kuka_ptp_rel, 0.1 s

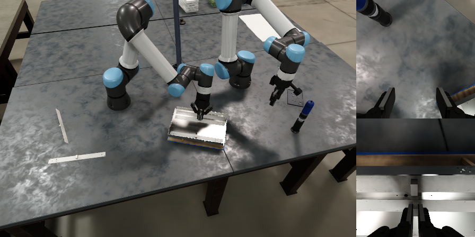R joints 51 20 116 140 110 -104, 361 28 68, 31 -16 -94, 44 90 -1, 7. L joints -14 -10 117 106 90 -159, 481 384 230, 0 -1 -100, 57 -82 1, 60. Camera 1227 -321 1076, -65 16 -74, 24 97 0

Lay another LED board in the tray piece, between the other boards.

R: PTP_REL {A1 -0.05, A2 -0.10, A3 0.17, A4 0.08, A5 0.00, A6 -0.05}
R: GRIP(0.0)
